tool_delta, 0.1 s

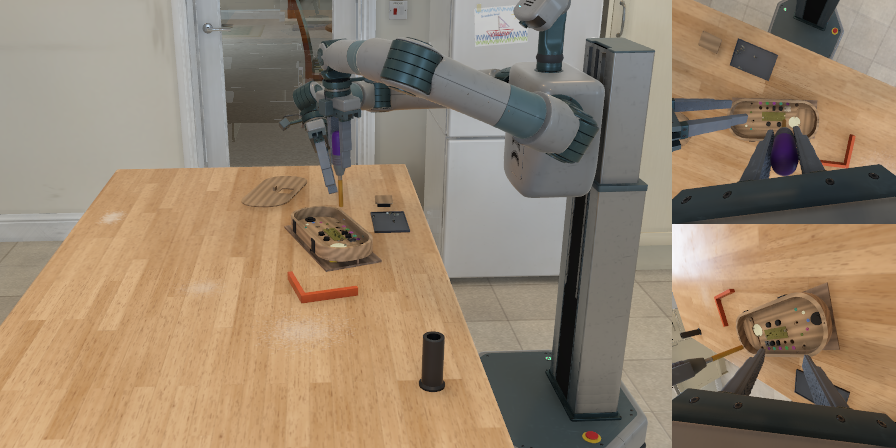R -20 675 2025, 23 80 -55, 9 54 83, 69. L 6 567 1891, 4 100 3, 53 0 -85, 34. Base. Camera 1562, 0 36 93, 100 1 0

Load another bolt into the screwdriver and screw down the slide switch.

R482509510491500438495 L500500499500500500490 B500500500
